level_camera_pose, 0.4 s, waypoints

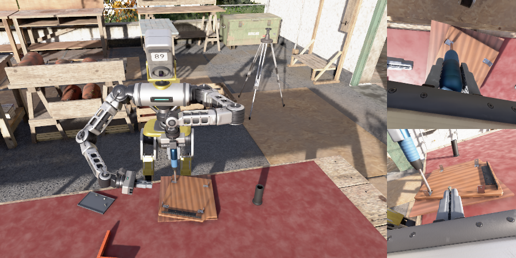R -205 925 963, 98 20 2, 2 0 -100, 2. L -91 819 1051, 2 100 1, 100 -2 6, 32. Base. Camera 1005, 0 53 85, 100 0 0
R449731491598520502502500400002 L477705513502600501600498506032 B500500500

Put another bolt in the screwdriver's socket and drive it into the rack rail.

R449731491598520502502500400000 L477703513502600501600498505022
